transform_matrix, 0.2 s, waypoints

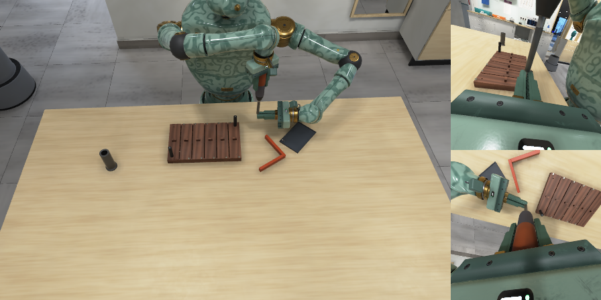R 440 120 300, 0 0 -100, 50 -86 0, 34. L 442 130 130, -9 -99 -9, -100 9 0, 3. Base. Camera 1361 -21 1190, -58 0 -82, 2 100 -1
right matrix: 0.865 0.502 0.005 0.440 0.502 -0.865 0.002 0.120 0.005 0.001 -1.000 0.300; gripper: 0.034
left matrix: -0.004 -0.996 -0.086 0.442 -0.092 0.086 -0.992 0.130 0.996 0.004 -0.092 0.130; gripper: 0.003
base: 0.000 0.000 0.000

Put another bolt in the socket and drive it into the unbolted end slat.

right matrix: 0.865 0.501 0.006 0.440 0.501 -0.865 0.000 0.120 0.005 0.003 -1.000 0.298; gripper: 0.000
left matrix: -0.003 -0.996 -0.086 0.441 -0.086 0.086 -0.993 0.129 0.996 0.004 -0.086 0.129; gripper: 0.017
